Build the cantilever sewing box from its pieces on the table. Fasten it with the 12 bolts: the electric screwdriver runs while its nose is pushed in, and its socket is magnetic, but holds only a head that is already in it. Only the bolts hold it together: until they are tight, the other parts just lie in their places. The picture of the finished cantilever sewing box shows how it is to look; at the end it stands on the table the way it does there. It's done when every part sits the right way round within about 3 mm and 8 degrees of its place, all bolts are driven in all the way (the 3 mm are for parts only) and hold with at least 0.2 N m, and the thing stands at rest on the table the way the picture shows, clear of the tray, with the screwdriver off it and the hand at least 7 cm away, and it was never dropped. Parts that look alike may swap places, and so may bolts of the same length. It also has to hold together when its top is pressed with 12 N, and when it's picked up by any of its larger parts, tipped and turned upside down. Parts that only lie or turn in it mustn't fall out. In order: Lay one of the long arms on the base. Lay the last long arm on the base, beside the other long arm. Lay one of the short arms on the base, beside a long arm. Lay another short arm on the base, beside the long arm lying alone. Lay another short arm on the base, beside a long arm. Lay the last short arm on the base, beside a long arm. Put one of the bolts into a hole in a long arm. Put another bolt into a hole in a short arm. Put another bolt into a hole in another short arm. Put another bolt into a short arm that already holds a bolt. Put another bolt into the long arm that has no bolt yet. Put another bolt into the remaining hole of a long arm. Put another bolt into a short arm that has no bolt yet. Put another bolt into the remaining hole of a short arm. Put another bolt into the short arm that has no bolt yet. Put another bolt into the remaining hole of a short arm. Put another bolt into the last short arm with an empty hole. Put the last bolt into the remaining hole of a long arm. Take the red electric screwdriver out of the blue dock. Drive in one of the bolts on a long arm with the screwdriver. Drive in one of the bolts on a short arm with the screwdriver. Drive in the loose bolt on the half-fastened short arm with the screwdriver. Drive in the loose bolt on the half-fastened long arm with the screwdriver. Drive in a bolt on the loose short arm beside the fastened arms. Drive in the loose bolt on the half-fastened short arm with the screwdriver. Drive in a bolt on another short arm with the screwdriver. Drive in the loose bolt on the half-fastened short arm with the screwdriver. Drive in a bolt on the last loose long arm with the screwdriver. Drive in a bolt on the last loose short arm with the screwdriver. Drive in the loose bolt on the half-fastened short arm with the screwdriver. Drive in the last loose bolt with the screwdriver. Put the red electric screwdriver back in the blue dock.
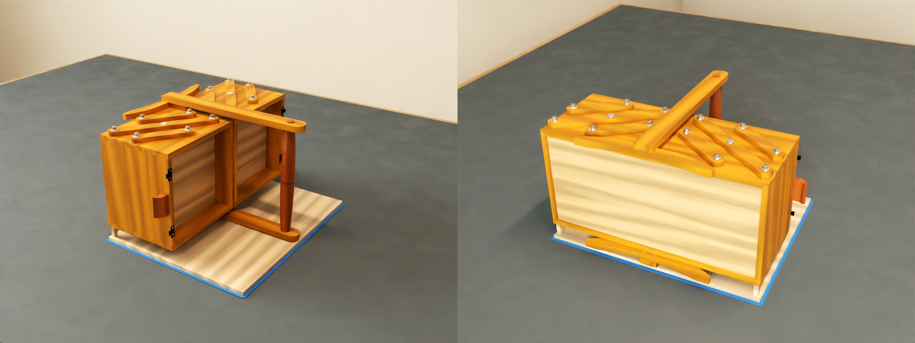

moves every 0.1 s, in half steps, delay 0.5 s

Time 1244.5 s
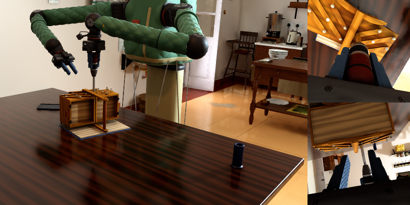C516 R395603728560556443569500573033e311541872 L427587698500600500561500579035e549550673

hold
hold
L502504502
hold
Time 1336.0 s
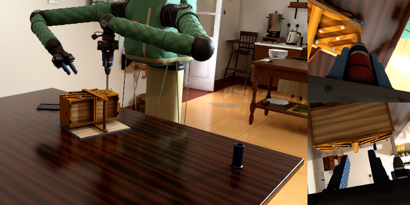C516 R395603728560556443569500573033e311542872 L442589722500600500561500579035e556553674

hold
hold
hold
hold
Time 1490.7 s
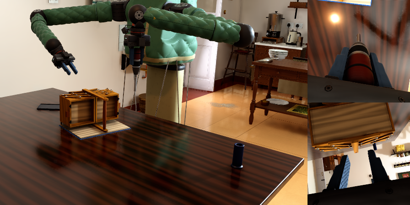C516 R395603728560556443569500573033e311541872 L483574657500600501586500551035e605536687

L588502447498524500500
L592504447500524498500
L590508447500524498500
L590512447500524500500
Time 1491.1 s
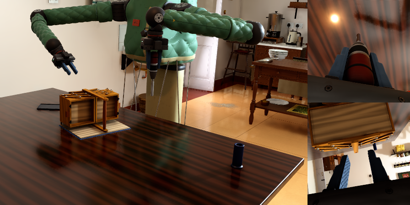C516 R395603728560556443569500573033e311541872 L503575644500600501594500534035e618533694

L590512447498524500500
L588510447498524500500
L590510445500524498500
L586510445500524498500
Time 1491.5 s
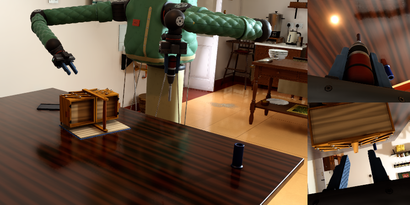C516 R395603728560556443569500573033e311541872 L522577632500600501599500516035e627531701

L584514446498524500500
L584516444498526500500
L586520443500524500500
L586524445500524500500
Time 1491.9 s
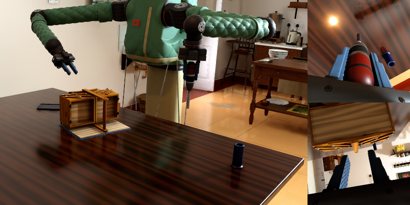C516 R395603728560556443569500573033e311541872 L541581619500600501600500498035e634528706

L584526447498520498500
L584530446498516498500e479510480
L573534451500512500500
L561536458500508500500
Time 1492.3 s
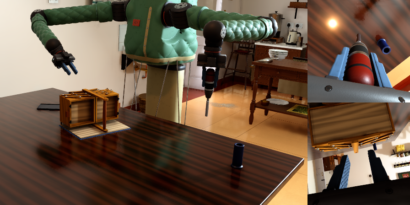C516 R395603728560556443569500573033e311542872 L559585607500600501598500480035e636528709

L545540472
L528536484
L511524495
L502508500498500500500
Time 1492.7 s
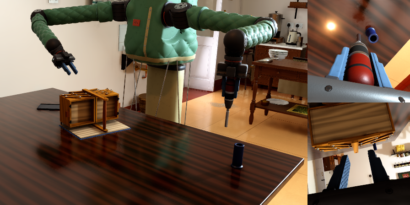C516 R395603728560556443569500573033e311541872 L578592594501600501594500465035e635529708

hold
L498494504
hold
hold
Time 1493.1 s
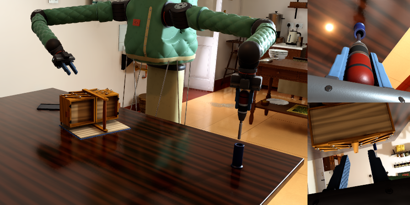C516 R395603728560556443569500573033e311541872 L588601587501600501592500462035e633531706

hold
hold
hold
hold
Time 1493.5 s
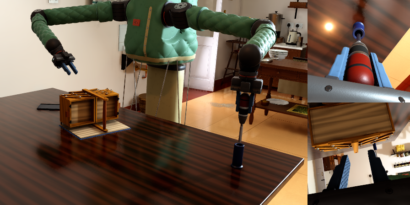C516 R395603728560556443569500573033e311541872 L589603587501600500592500462035e633531706

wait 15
L500502502
L500512502
L500518504
L498518504
L498518504
L500520504
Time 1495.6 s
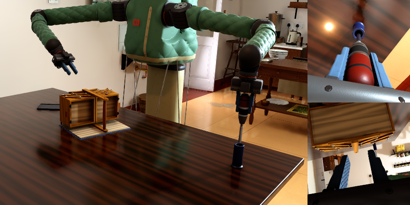C516 R395603728560556443569500573033e311541872 L589603587500600500592500462035e633531706

L502528502
L502536502
L502542502
L502544504
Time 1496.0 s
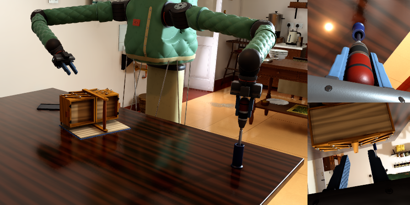C516 R395603728560556443569500573033e311541872 L589608587500600500592500462035e632532705

L500538504
L498530502
L500520502
L500512504
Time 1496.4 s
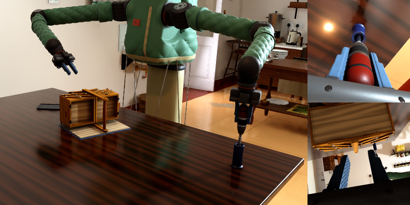C516 R395603728560556443569500573033e311541872 L589615586500600501592500462035e631534705

L500506504
L500504504
L500502502
hold
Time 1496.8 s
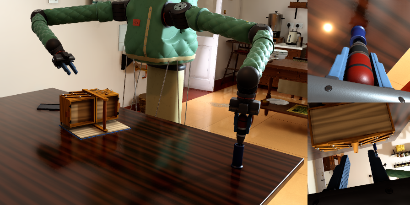C516 R395603728560556443569500573033e311541872 L589624586500600501592500462035e630537704

hold
hold
hold
hold
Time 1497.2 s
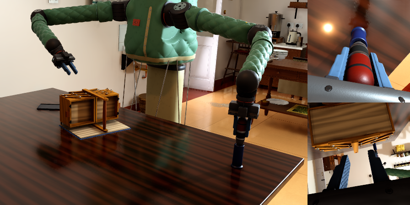C516 R395603728560556443569500573033e311541872 L589627587500600501592500462035e629538703

hold
hold
L502498502498500498515
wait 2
L498496502
L498484504500500500504
L498458504
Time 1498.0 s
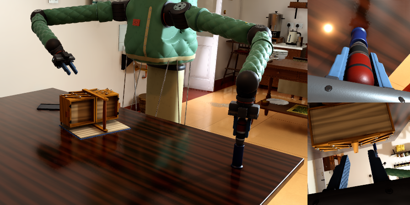C516 R395603728560556443569500573033e311541872 L589628587500600501592500462035e629539703

L500430502500500500506
L500408500
L500398500
L500408500
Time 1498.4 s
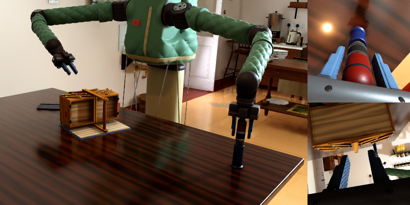C516 R395603728560556443569500573033e311541872 L589628586501600501592500462054e629538703

L500430500
L500464502
hold
hold
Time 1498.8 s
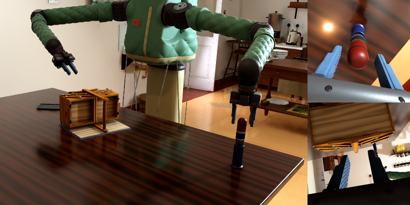C516 R395603728560556443569500573033e311541872 L589613586501600501592500462060e631535704

hold
hold
hold
hold
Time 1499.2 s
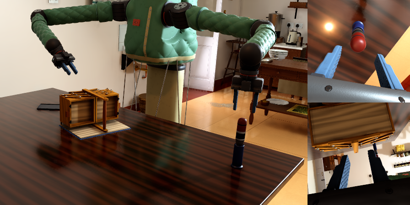C516 R395603728560556443569500573033e311541872 L589602586501600501592500462060e632532705

hold
hold
hold
hold
